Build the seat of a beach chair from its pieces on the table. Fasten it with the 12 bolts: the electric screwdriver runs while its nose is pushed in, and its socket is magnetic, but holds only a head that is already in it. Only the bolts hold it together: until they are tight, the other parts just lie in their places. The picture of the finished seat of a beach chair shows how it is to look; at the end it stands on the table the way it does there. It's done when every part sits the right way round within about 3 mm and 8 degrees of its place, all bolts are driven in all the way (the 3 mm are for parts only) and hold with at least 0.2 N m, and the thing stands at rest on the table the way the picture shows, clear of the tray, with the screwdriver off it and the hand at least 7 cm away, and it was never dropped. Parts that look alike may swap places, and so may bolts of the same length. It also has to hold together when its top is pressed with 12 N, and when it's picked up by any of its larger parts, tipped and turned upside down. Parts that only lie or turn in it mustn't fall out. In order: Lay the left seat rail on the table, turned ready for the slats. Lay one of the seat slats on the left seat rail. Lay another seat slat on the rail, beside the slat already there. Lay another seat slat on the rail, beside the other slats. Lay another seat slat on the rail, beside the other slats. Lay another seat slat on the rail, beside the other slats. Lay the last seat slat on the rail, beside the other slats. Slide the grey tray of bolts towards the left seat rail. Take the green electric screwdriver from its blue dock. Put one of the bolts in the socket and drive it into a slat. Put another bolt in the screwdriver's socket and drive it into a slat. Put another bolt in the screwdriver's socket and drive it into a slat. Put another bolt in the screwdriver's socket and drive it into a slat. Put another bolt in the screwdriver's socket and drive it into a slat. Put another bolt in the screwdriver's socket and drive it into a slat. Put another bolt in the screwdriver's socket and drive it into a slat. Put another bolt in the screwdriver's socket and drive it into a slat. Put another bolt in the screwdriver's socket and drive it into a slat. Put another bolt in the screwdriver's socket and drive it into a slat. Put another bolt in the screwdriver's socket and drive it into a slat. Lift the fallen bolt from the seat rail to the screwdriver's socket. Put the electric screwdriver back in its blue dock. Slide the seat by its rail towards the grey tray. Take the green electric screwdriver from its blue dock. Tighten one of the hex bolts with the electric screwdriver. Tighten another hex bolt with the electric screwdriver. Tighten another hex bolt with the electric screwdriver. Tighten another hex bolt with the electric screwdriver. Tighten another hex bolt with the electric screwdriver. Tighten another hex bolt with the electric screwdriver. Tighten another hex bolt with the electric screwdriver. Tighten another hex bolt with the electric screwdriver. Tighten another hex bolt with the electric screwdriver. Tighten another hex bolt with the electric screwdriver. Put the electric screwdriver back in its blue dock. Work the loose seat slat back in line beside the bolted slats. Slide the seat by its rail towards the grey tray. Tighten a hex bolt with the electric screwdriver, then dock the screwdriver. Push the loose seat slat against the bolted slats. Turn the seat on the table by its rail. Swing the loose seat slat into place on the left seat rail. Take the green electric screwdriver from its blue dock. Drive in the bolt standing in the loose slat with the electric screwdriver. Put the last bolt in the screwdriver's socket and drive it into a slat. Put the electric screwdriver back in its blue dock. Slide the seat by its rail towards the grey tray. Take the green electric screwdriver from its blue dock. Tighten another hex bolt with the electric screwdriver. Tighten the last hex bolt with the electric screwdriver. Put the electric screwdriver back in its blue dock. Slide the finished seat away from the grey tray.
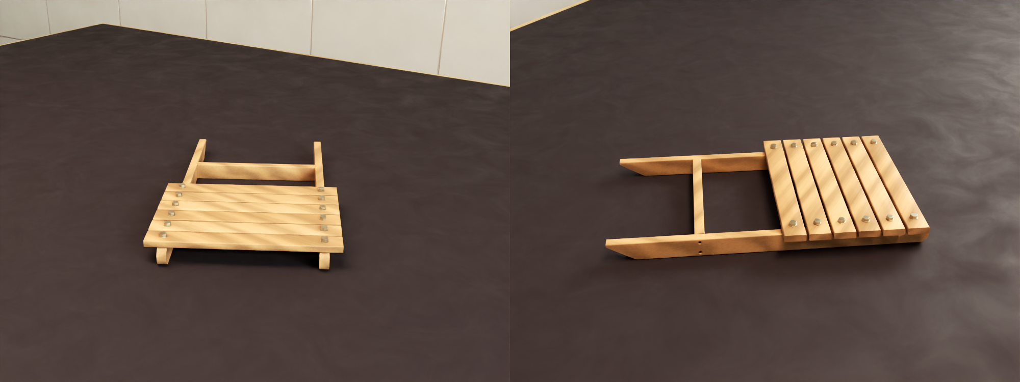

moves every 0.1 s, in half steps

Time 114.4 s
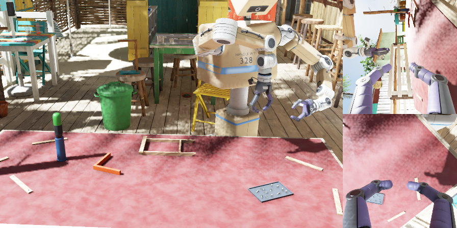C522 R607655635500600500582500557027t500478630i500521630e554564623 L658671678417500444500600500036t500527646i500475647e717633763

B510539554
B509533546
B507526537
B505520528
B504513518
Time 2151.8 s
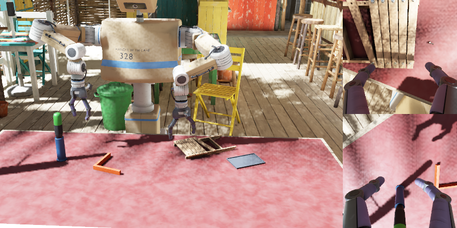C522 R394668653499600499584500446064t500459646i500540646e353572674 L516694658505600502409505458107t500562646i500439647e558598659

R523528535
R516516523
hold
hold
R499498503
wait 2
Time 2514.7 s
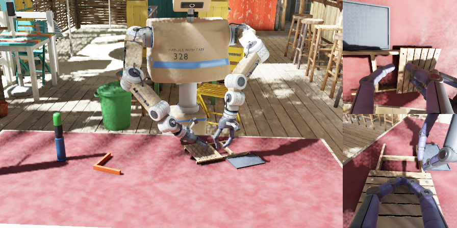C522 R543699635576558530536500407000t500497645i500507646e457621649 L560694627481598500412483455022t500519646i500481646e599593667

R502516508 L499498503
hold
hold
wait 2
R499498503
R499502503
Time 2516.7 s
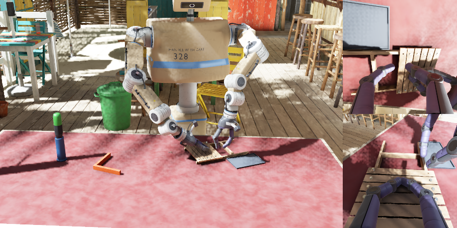C522 R543702636576558530536500407000t500497645i500507646e460623651 L560694627481598500412483455022t500519646i500481646e599593667

hold
hold
hold
hold
hold
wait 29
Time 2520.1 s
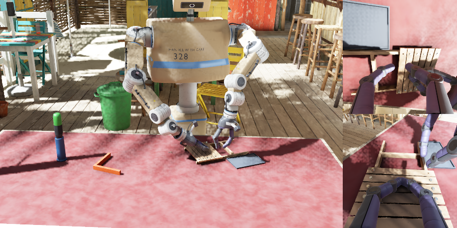C522 R543702636576558530536500407000t500498645i500505646e460623651 L560694627481598500412483455022t500519646i500481646e599593667

hold
hold
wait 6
L502500503
L503504505
L504508507
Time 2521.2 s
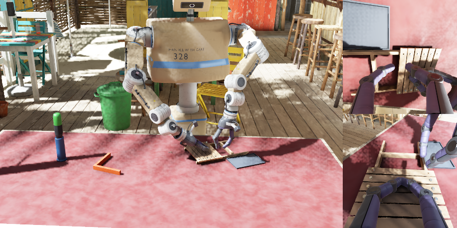C522 R543702636576558530536500407000t500498645i500505646e460623651 L560695627481598500412483455022t500519646i500481646e599594667

L504510507
L503510505
L505508504
L503508505
L503510505e497520502
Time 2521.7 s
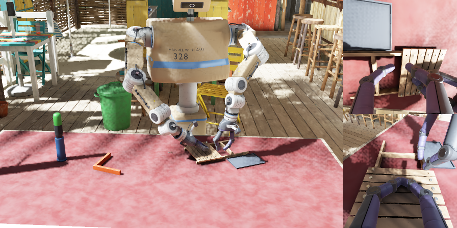C522 R543702636576558530536500407000t500498645i500505646e460623651 L561698628481598500412483455022t500519646i500481646e599596667

L500510504
L502508503500500500500
L500508504
R499500505 L499506503
L501500502
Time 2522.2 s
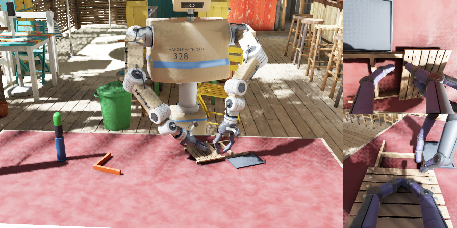C522 R543702636576558529536500407000t500498644i500505646e460623651 L561701628481598500412483455022t500519646i500481646e598599667

hold
hold
hold
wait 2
L499500503
L499504503
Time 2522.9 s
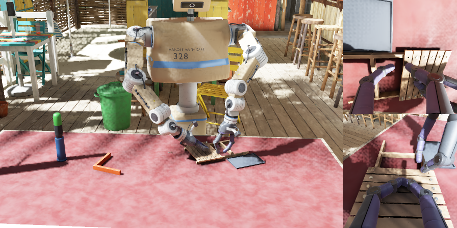C522 R543702636576558529536500407000t500499644i500505646e459623651 L561701628481598500412483455022t500519646i500481646e598599667

L500506504
L500504504
hold
L502502503
hold
hold
Lt500501501
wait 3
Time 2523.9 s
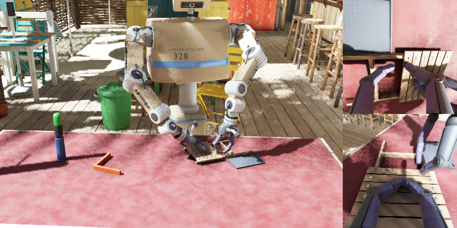C522 R542702636576558529536500407000t500499644i500505646e460623651 L560702628480598500412482456022t500519646i500481646e598600668

hold
hold
Lt500502501
hold
hold
hold
hold
hold
hold
hold
hold
Lt500502501
hold
hold
hold
hold
hold
Lt500503501
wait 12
Lt500502500
hold
hold
hold
Lt500501501
hold
hold
hold
Lt500501501
hold
hold
Lt500502501
hold
hold
L500500504
L501500506
L503500505
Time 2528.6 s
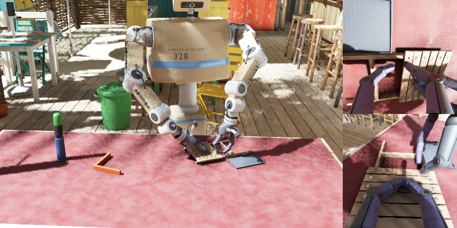C522 R542702636576558529536500407000t500499644i500505646e460623651 L561702628481598499412482455022t500520646i500481646e598600668

L506500506t500501501
L507500508
L508500509
L508500509t500499500
L509500508t500498500
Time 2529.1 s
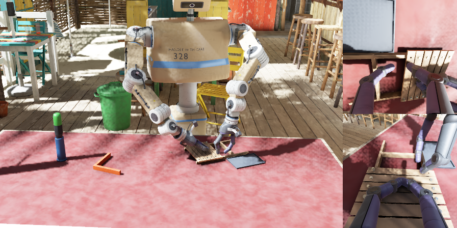C522 R542702636576558529536500407000t500499644i500505646e460623651 L562702629481598499412482455025t500523647i500481646e600600668

L509500508t500497499
L509500508t500496499
L509500508
L508500507t500496499
L508500507
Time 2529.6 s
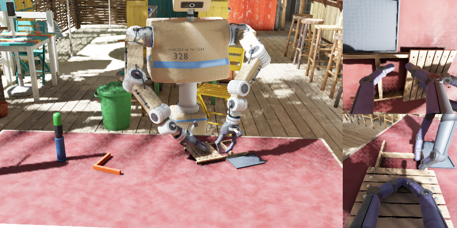C522 R542702636576558529536500407000t500499644i500505646e460623651 L563702630481598499412482455022t500520647i500481646e602599668

L508500507t500497499
L507500505
Rt500518489i500465476 L505498504t500501500
Rt500515491 Lt500502500
hold
hold
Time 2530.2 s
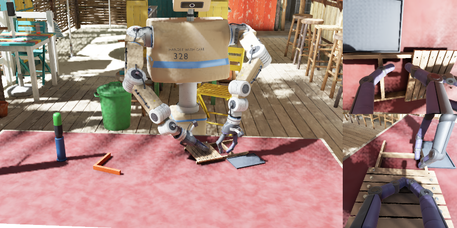C522 R542702636576558530536500407000t500505640i500507647e459623651 L565702630481598500412483455021t500519646i500481646e603599668

hold
hold
hold
hold
hold
hold
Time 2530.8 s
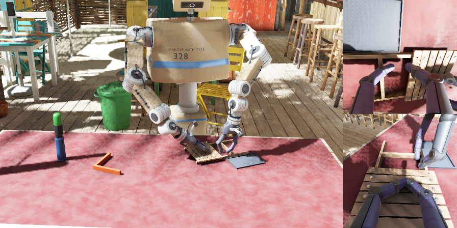C522 R542702636576558530536500407000t500505640i500507647e459623651 L565702630481598500412483455022t500520646i500481646e603599668

hold
hold
hold
hold
hold
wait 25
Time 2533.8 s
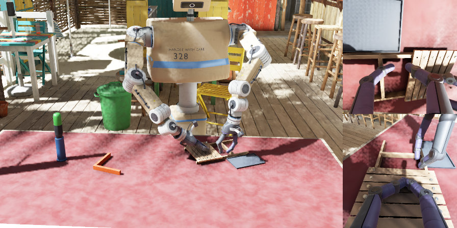C522 R542702636576558529536500407000t500506640i500507647e459623651 L565702630481598500412483455022t500520646i500481646e603599668

hold
hold
hold
hold
hold
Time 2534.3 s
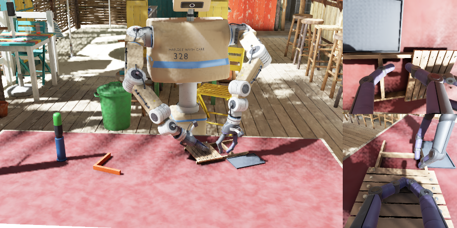C522 R542702636576558530536500407000t500506640i500507647e459623651 L565702630481598500412483455022t500520646i500481646e603599668

hold
hold
hold
hold
hold
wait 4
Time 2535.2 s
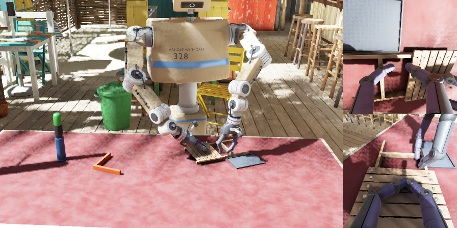C522 R542702636576558530536500407000t500506640i500507647e459623651 L565702630481598500412483455022t500520646i500481646e603599668

hold
hold
hold
hold
hold
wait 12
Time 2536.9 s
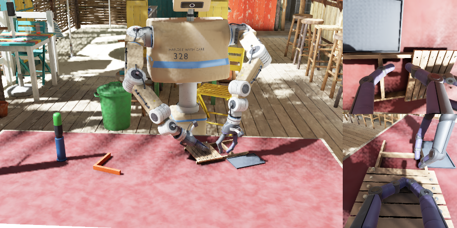C522 R542702636576558529536500407000t500506640i500507647e459623651 L565702630481598500412483455022t500520646i500481646e603599668

hold
hold
hold
hold
hold
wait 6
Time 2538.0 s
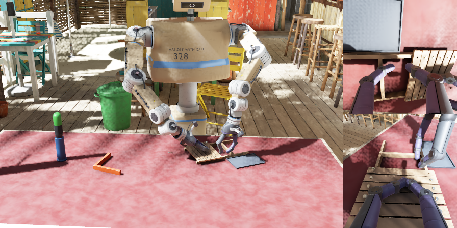C522 R542702636576558529536500407000t500506640i500507647e459623651 L565702630481598500412483455022t500520646i500481646e603599668

hold
hold
hold
hold
hold
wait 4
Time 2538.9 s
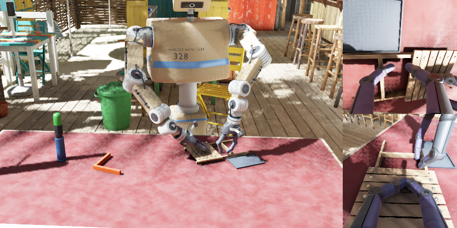C522 R542702636576558529536500407000t500506640i500507647e459623651 L565702630481598500412483455022t500520646i500481646e603599668

hold
hold
hold
hold
hold
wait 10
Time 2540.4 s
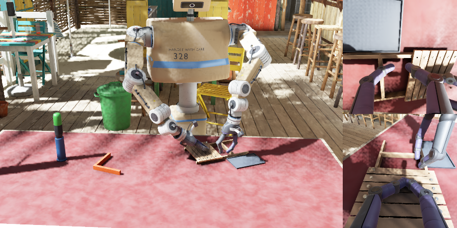C522 R542702636576558529536500407000t500506640i500507647e459623651 L565702630481598500412483455022t500520646i500481646e603599668

hold
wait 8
L502484511500502500500
L506466522499506503500
L498460536498510504500
L484468548496512505500
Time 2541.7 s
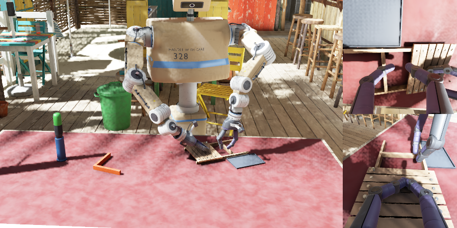C522 R542702636576558530536500407000t500506640i500507647e459623651 L565698634480598500411481459022t500520646i500481646e608595668

L469478555496514505500
L461486557494518506500
L459492556494518506500
L460498555495518507500
L461500557495518507500
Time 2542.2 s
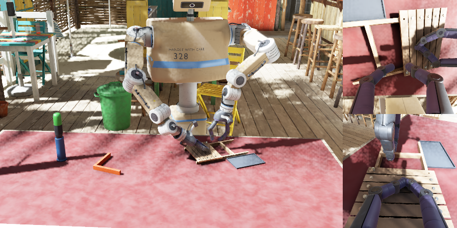C522 R542702636576558529536500407000t500506640i500507647e460623651 L555695648475597498407475474022t500520646i500481646e612593669

L461498557494518506500
L461506553494516506500
L465520543496514505500
L475530528496510505500
L486530512497508502500
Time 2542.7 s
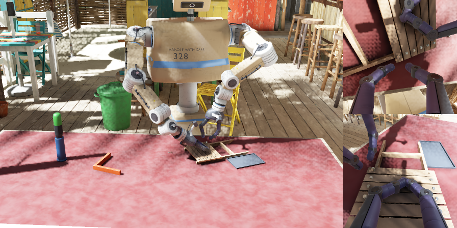C522 R542702636576558529536500407000t500506640i500507647e460623651 L546699659470595497405470487022t500520646i500481646e610597669

L495522503
hold
L501500502
hold
hold
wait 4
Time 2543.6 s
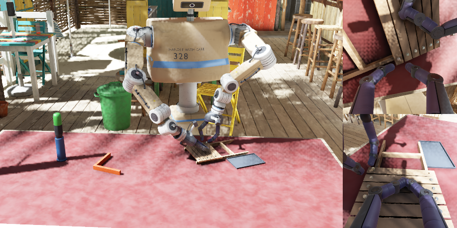C522 R542702636576558529536500407000t500506640i500507647e460623651 L545702659470595497405470490022t500520646i500481646e609600669

hold
hold
hold
hold
hold
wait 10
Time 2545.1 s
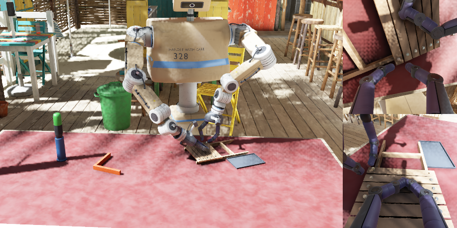C522 R542702636576558529536500407000t500506640i500507647e460623651 L545702659470595497405470490022t500520646i500481646e609600669

hold
hold
hold
hold
hold
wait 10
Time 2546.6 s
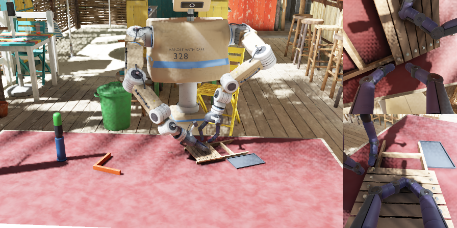C522 R542702636576558530536500407000t500506640i500507647e460623651 L545702659470595497405470490022t500520646i500481646e609600669

hold
hold
hold
hold
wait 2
L498498501
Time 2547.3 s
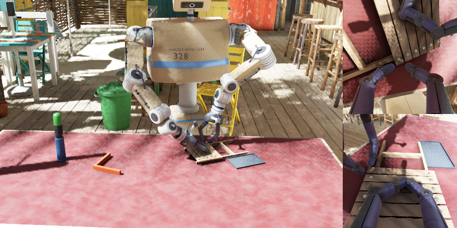C522 R542702636576558530536500407000t500506640i500507647e460623651 L545702659470595497405470490022t500520646i500481646e609600669

hold
L497498502
L497498502
L497498502
L497498502
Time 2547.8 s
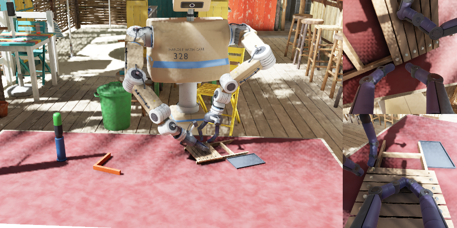C522 R542702636576558529536500407000t500506640i500507647e460623651 L545702659470595497405470490022t500520646i500481646e608600669

hold
L498498501
hold
L498498501
hold
hold
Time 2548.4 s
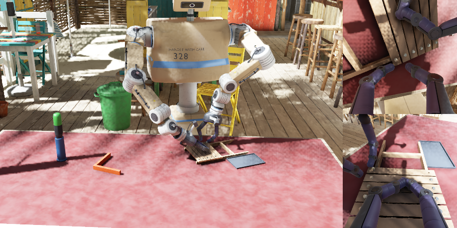C522 R542702636576558529536500407000t500506640i500507647e460623651 L544702659470595497405470490022t500520646i500481646e608600669

hold
hold
L498498501
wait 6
Li500501501
hold
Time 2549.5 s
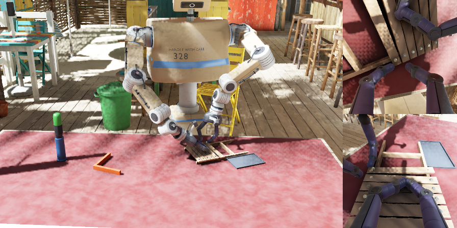C522 R542702636576558529536500407000t500506640i500507647e460623651 L544702659470595497405470490023t500520646i500480647e607600669

hold
Li500502500
hold
hold
Li500502499
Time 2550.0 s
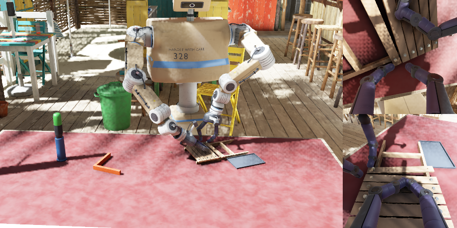C522 R542702636576558529536500407000t500506640i500507647e460623651 L544702659470595497405470490022t500519646i500481647e607600669

hold
hold
hold
Li500501499
hold
hold
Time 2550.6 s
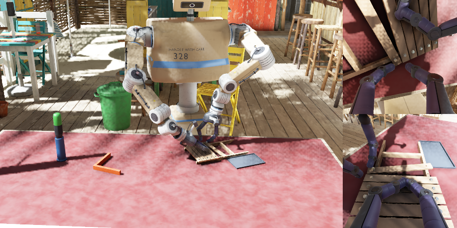C522 R542702636576558529536500407000t500506640i500507647e460623651 L544702659470595497405470490021t500519646i500482646e607600669

hold
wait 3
Li500499500
hold
hold
hold
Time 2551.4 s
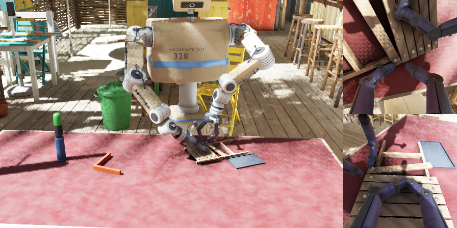C522 R542702636576558529536500407000t500506640i500507647e460623651 L544702659470595497405470490022t500519646i500481646e607600669

hold
hold
hold
hold
hold
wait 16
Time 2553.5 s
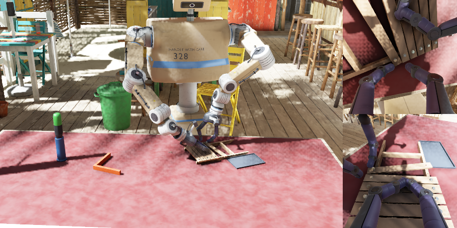C522 R542702636576558529536500407000t500506640i500507647e460623651 L544702659470595497405470490022t500519646i500481646e607600669

hold
hold
hold
hold
hold
hold
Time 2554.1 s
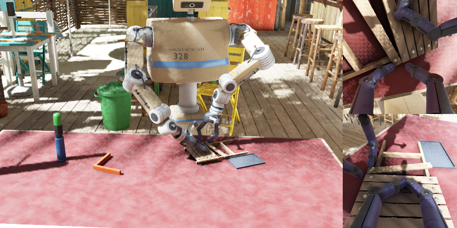C522 R542702636576558529536500407000t500506640i500507647e460623651 L544702659470595497405470490022t500519646i500481646e607600669

hold
hold
hold
hold
hold
